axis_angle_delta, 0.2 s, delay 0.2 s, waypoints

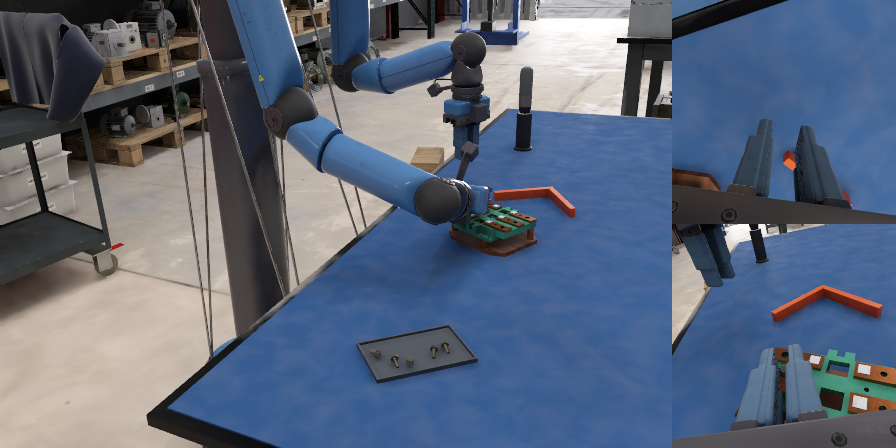R 461 -33 79, -1 95 -30, 100 1 1, 11. L 365 168 97, 0 -1 -100, 44 90 -1, 22. Base. Camera 852 -1228 559, -47 79 -39, 87 49 -6

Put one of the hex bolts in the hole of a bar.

right position: -0.1 -0.1 -0.4; gripper: 0.0
left position: -0.1 0.0 0.0; rotation: 0.44 -0.30 -0.85 0.5
base: 0.0 -0.1 0.0
